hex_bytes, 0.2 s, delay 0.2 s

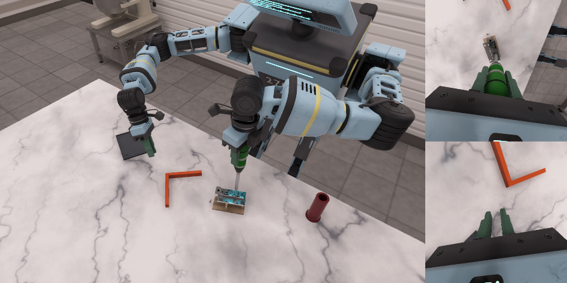R -218 738 672, 26 90 -36, -5 -36 -93, 19. L 81 562 496, 0 100 0, 66 0 75, 35. Base. Camera 798, 1 71 70, 100 -1 0

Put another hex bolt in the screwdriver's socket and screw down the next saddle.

65F6E67F29C175D610D33800800800800800800FFB800800800
